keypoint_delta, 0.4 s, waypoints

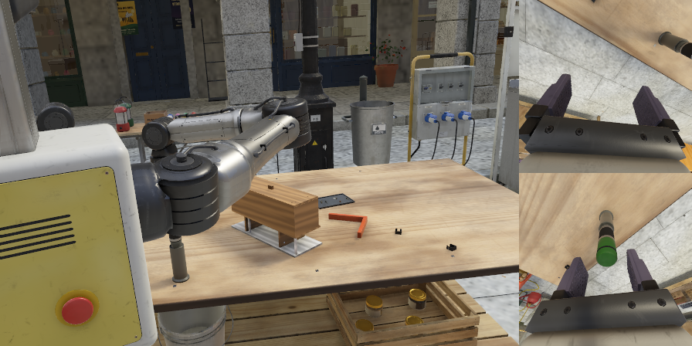R -260 390 1057, 0 100 0, 87 0 -48, 60. L -446 321 922, 0 100 0, 92 0 40, 94. Base. Camera 629, -2 30 95, 100 6 0

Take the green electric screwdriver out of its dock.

R503566499 L500500500 B500500500
